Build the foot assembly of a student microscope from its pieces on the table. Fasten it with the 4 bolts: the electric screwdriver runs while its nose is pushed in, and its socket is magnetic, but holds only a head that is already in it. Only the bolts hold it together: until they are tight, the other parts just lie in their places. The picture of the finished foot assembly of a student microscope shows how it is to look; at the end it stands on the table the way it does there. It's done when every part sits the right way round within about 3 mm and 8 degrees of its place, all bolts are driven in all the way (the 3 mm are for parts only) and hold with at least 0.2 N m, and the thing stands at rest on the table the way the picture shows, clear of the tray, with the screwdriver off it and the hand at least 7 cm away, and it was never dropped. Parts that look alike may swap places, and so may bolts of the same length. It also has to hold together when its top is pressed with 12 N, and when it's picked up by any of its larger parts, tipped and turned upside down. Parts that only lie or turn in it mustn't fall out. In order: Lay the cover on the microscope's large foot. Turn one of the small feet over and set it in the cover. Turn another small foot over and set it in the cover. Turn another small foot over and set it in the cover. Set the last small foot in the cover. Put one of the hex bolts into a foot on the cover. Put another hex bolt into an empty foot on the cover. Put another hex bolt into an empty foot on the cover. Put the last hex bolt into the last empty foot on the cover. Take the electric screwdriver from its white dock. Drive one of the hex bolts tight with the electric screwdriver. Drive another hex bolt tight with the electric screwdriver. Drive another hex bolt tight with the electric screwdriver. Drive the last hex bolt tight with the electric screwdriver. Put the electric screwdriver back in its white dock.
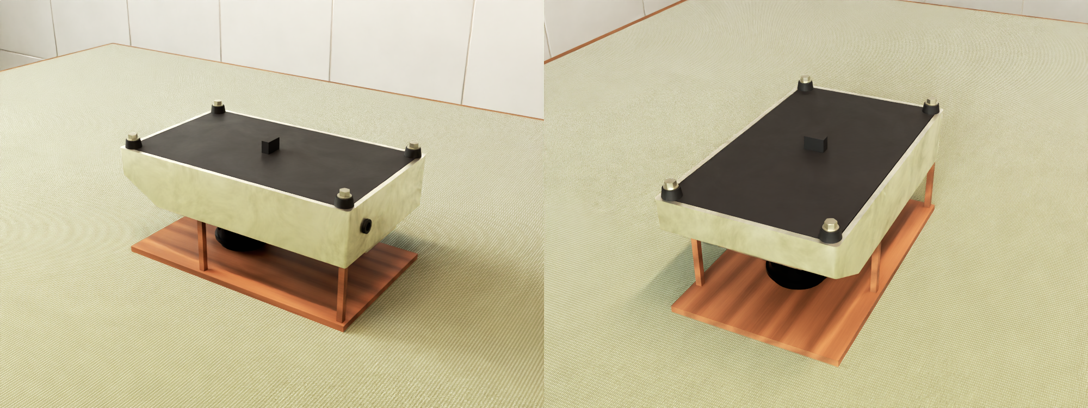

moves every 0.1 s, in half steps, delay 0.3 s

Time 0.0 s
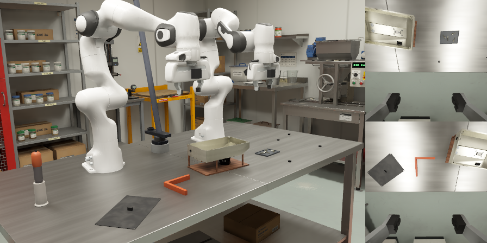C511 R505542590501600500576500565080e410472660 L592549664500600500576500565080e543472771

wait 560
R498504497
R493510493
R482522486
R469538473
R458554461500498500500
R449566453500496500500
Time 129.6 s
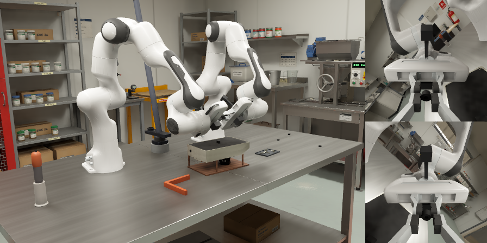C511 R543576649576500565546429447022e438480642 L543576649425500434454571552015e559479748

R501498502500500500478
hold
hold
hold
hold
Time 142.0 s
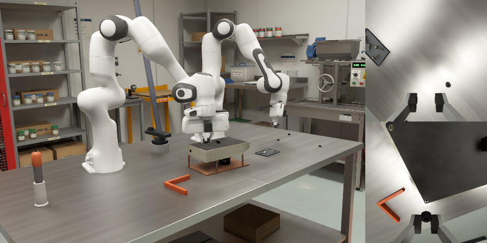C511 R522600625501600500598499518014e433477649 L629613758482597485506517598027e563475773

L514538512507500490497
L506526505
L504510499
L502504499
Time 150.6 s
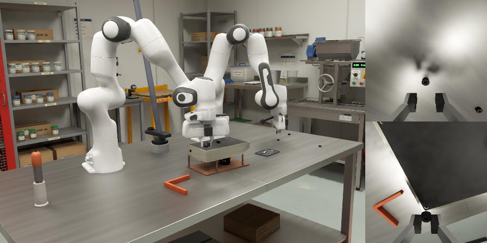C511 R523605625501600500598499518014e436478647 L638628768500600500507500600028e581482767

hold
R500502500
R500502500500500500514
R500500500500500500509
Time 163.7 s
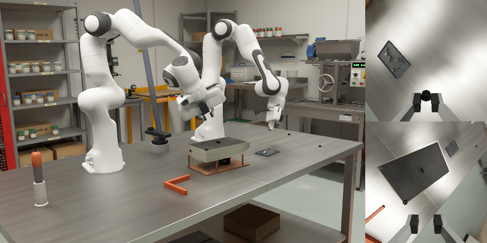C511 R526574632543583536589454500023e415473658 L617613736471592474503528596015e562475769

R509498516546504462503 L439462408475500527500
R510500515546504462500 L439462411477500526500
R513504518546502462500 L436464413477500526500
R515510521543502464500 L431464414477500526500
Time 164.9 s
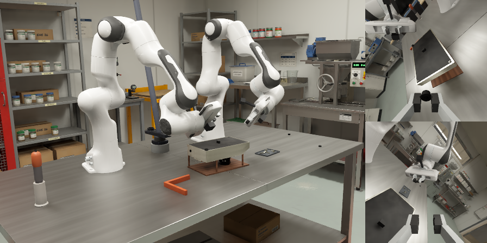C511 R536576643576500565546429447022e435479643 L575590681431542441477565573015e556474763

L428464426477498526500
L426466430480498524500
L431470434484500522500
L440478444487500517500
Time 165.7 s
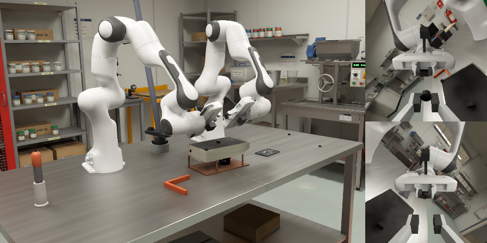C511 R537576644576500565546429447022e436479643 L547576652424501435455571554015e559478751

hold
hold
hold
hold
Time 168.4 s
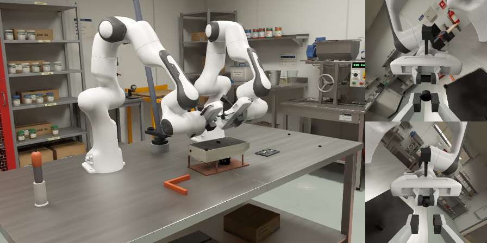C511 R537576644576500565546429447022e436479643 L543576649425500434453571553015e559478749

R520498518
R515498514
R509500509
hold
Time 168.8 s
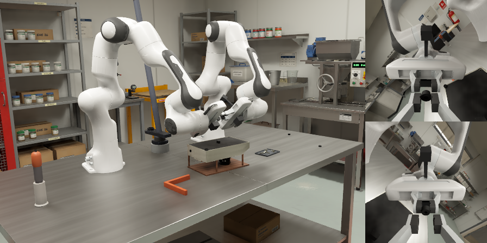C511 R541576648576500565546429447022e438480643 L543576649425500434453571553015e559478749

R500502503
hold
hold
R500500500500500500478
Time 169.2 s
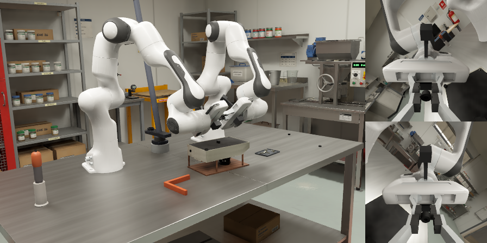C511 R543576649576500565546429447022e439480644 L543576649425500434453571553015e559478749

hold
hold
hold
hold
hold
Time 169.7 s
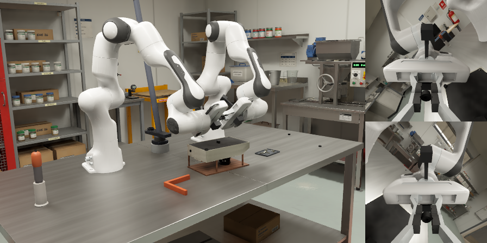C511 R543576649576500565546429446014e439480644 L543576649425500434454571553015e559478749

hold
hold
hold
hold
hold
L500500500500500500515
L500500500500500500508
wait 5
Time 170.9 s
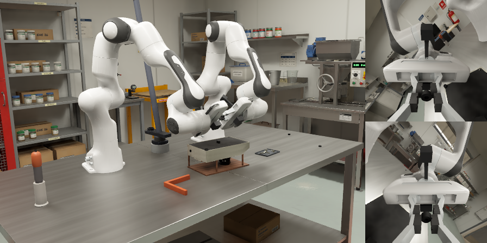C511 R543576649576500565546429447014e439480644 L543576649425500434454571553030e559478749

hold
hold
hold
hold
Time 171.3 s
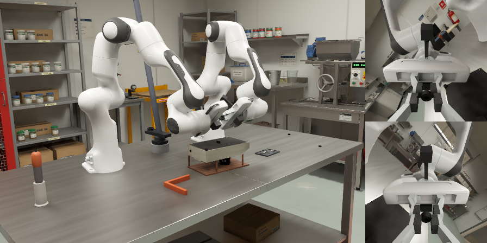C511 R543576649576500565546429447014e439480644 L543576649425500434454571553023e559478749

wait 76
R498500497 L502500503
R493500493498500501500 L507500507
R483502490495500503500 L518498514
R473508490490500510500 L526500523
R464514494480500517500 L537502535502500496500
R457518501471500525500 L544508545504502495500
R457522509462498532500 L554516555509502491500
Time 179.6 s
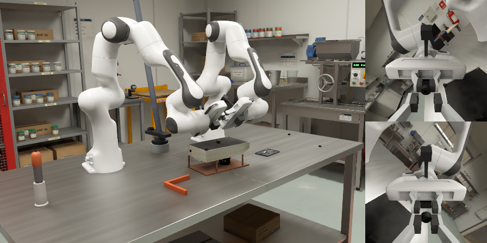C511 R541576648576502565547429448014e437479644 L545576651425500434454571553023e559478750

R458526510456496539500 L561524565511500487500
R463524510453496541500 L568524572511500485500
R466522507453496541500 L573526578514500485500
R467518509453494541500 L574526580514500485500
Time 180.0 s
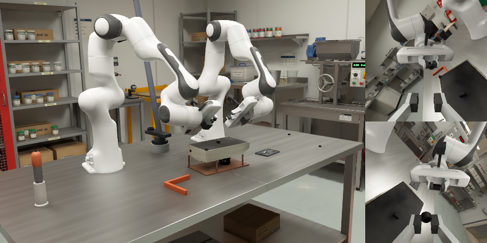C511 R533580648573526563559429461014e428475650 L554578660425505434456571555023e559477754

R464512508453492541500 L570526578514502482504
R463508510453492541500 L570528580516502481500
R458508510453492541500 L570528585516502481500
R457512511456492541500 L570526588518500480500
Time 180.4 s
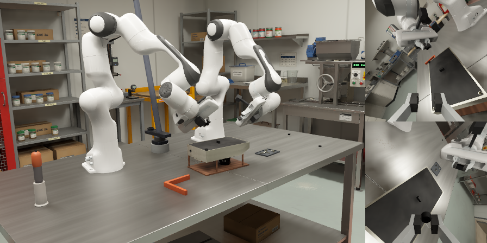C511 R525585649557565550579441486014e418473658 L569583676426519435463570562023e559475760

R453520509457492540500 L567524590520500476500
R451536510460490541500 L566522588521500475500
R454546511465490537500 L566520588521502475500
R463548510474494529500 L566520588521502475500
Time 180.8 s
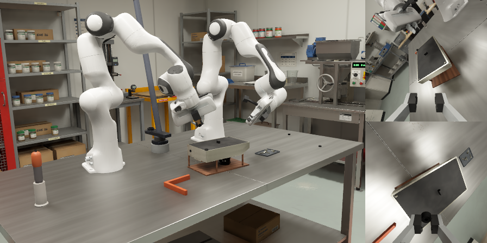C511 R516586651531591527594466507014e411472664 L583589694430536438473567570027e559474766

R475542506483496517500 L566520588523500474503
R485532503491496509500 L566520588524500475500
R493520500498498504500 L568516592523500474497
R500508500 L570512590523502474500
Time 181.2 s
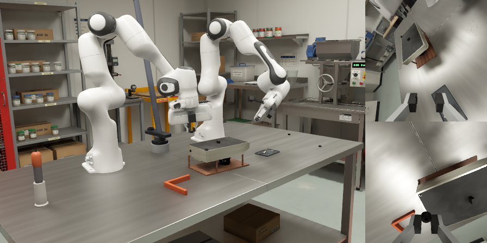C511 R507595653505600504598494517014e414473667 L596593713438556445484559579027e556473771

L570506588523500474500
L570506588523500474500
L573504588523500474500
L572506586523500474500
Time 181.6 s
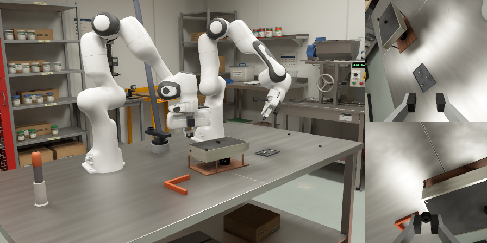C511 R505600654501600500598499519014e417473665 L610596732450575456494548588027e554473775

L569506586521500475500
L569512586521500475500
L570518588521500478504
L569532583518500480500
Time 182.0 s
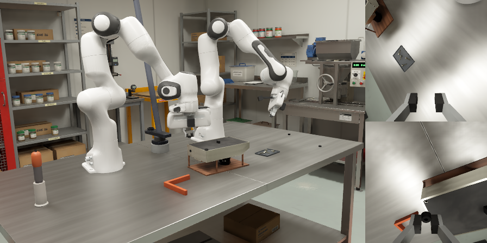C511 R505600654501600500598499519014e417473665 L625597751465588469501534594026e553473777

L569544579516500481500
L567550577514500482500
L567552577513500483500
L564552579513500483500e576528503
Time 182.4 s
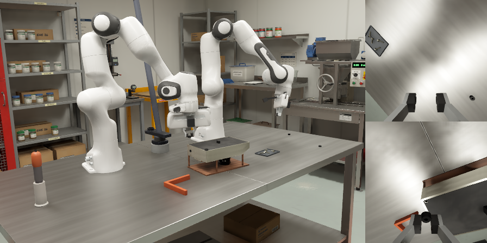C511 R505600654501600500598499519014e417473665 L639601769479596481505520598030e560474777

L564552579514500482503
L558552571513500483500
L547554559511500487500
L534550544507498490495
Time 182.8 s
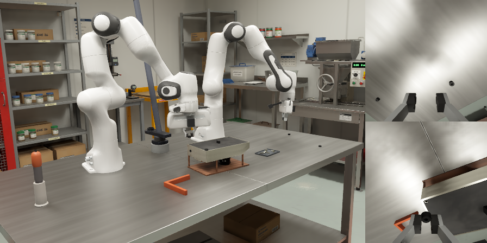C511 R505600654501600500598499519014e417473665 L652612786490599491507510599030e576479776

L524544527507500493500
L512534513504500495500
L505522504
L501510502
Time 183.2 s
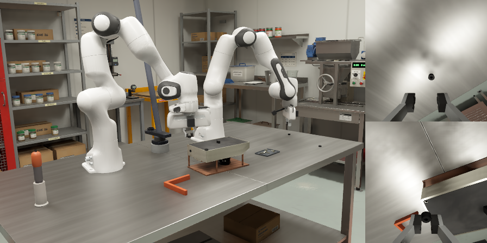C511 R505600654501600500598499519014e417473665 L662623799498600498508502600033e589486778

hold
hold
hold
hold
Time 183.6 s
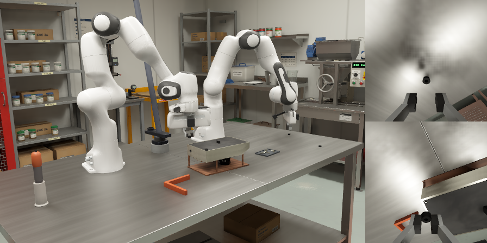C511 R505600654501600500598499519014e417473665 L664627801500600500508500600028e593489778

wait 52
R500504500
R499510498
R499518498
R502524499
R502526499
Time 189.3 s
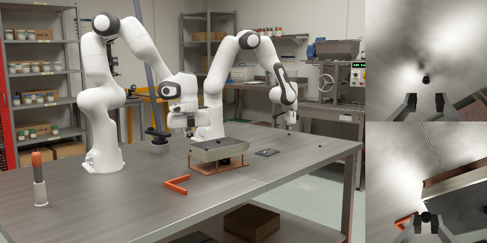C511 R505600654501600500598499519014e418473665 L664628801500600500508500600028e593489778

R500524500
R500518503
R501512502
R502508499
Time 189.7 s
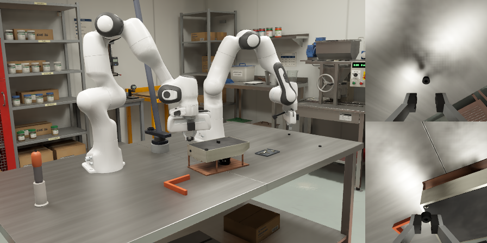C511 R505604653500600500598500519014e422474662 L664628801500600500508500600028e593489778

R500506500
hold
R500500500498500501514
R500500500498500501509
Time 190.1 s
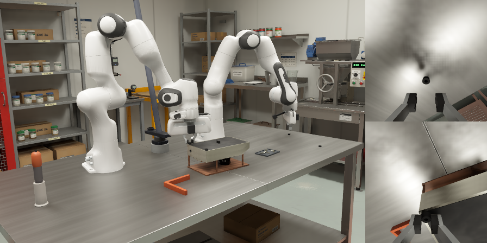C511 R505608653501600500598499519014e425474659 L664628801500600500508500600028e593489778

R500500500500500500500
hold
hold
hold
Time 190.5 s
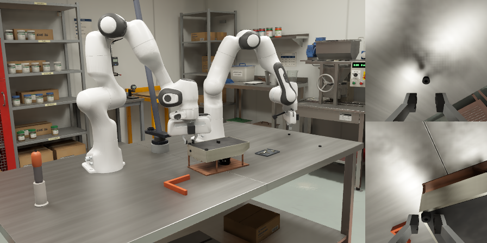C511 R505608653500600499598500519028e425474659 L664628801500600500508500600028e593489778

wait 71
L500502500
L500508500
L499514498500500500503
L500520500
L500526500500500500497
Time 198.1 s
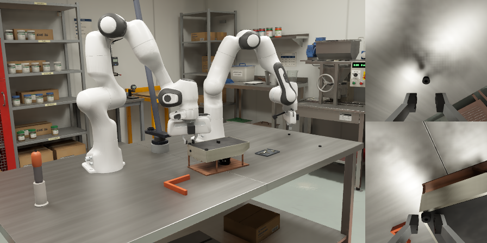C511 R505608654500600500598500519023e425474659 L664628801500600500508500600028e594490778

L501528502
L503524500
L500518500
L499512498
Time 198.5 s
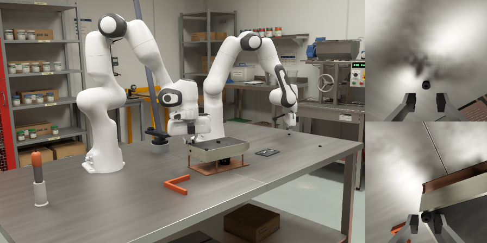C511 R505608654500600500598500519023e425474659 L664632801500600500507500600031e596492778

L500508500
L500506500
hold
hold
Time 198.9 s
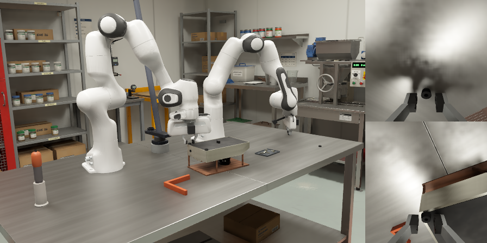C511 R505608654500600500598500519023e425474659 L664636801500600500508500600027e599494779

L498500501500500500473
hold
hold
hold
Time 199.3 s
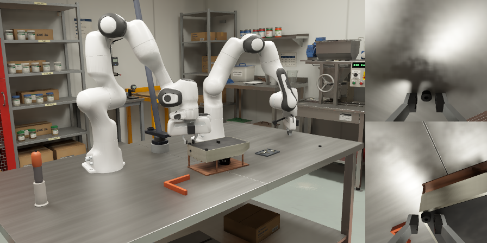C511 R505608654500600500598500519023e425474659 L664637801500600500507500600027e600495779

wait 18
R500496500 L500496500
R500492500 L500490500
R500482500 L500480500
R500472500 L499472498
